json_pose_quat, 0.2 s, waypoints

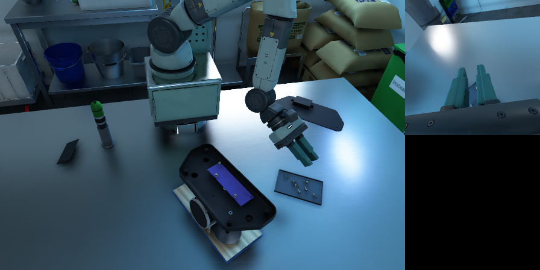R 440 298 928, 73 47 -49, 44 -88 -18, 17. Camera 883 -114 1517, -70 16 -69, 20 98 2
{"arm": {"position": [0.440, 0.298, 0.928], "rotation": [0.192, -0.849, -0.155, -0.468], "gripper": 0.017}}

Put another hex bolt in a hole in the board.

{"arm": {"position": [0.432, 0.313, 0.929], "rotation": [0.175, -0.818, -0.231, -0.496]}}
